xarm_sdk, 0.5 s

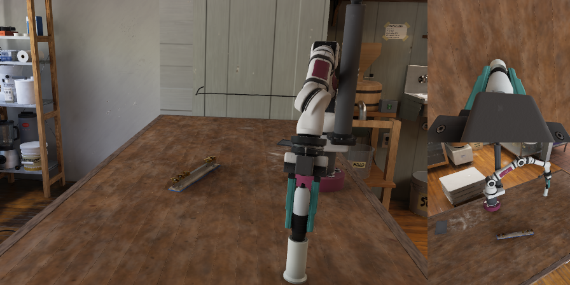R 139 581 123, 6 26 -96, 97 -23 0, 30. Camera 251 1308 470, 8 -96 -25, -100 -9 2
arm.set_servo_cartesian([139.2, 581.3, 122.6, -180.0, -15.4, 76.7])
arm.set_gripper_position(320)

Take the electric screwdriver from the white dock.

arm.set_servo_cartesian([139.2, 581.4, 134.1, -180.0, -15.4, 76.7])
arm.set_gripper_position(215)
